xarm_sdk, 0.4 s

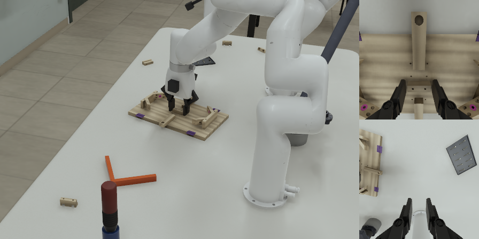R 353 -317 231, 0 0 -100, 1 -100 0, 27. L 402 -26 41, 0 0 -100, -96 28 0, 50. Camera 65 1464 896, 19 -84 -51, -97 -24 4
right.set_servo_cartesian([352.7, -316.5, 231.3, -180.0, 0.0, 0.3])
right.set_gripper_position(256)
left.set_servo_cartesian([402.4, -26.1, 40.7, 179.9, -0.2, -106.3])
left.set_gripper_position(482)

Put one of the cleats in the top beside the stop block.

right.set_servo_cartesian([364.7, -320.8, 228.0, -180.0, 0.0, 2.5])
right.set_gripper_position(332)
left.set_servo_cartesian([402.3, -26.0, 50.0, 179.9, -0.2, -106.3])
